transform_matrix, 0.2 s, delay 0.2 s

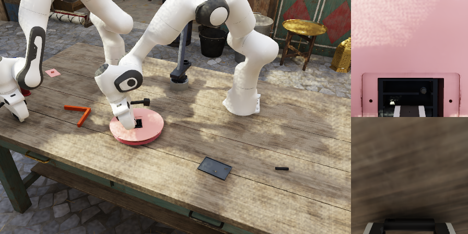R 596 -555 782, -5 1 -100, -30 -96 0, 48. L 438 -34 807, -21 32 -93, 83 55 0, 0. Camera 1332 540 1603, -74 -31 -59, -40 92 2
right matrix: 0.954 -0.295 -0.051 0.596 -0.295 -0.955 0.015 -0.555 -0.053 0.001 -0.999 0.782; gripper: 0.048
left matrix: -0.513 0.832 -0.211 0.438 0.770 0.554 0.316 -0.034 0.379 0.000 -0.925 0.807; gripper: 0.000

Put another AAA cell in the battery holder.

right matrix: 0.938 -0.343 -0.047 0.585 -0.343 -0.939 0.018 -0.514 -0.050 0.000 -0.999 0.817; gripper: 0.044
left matrix: -0.491 0.846 -0.207 0.438 0.786 0.533 0.312 -0.024 0.374 -0.010 -0.927 0.829; gripper: 0.040
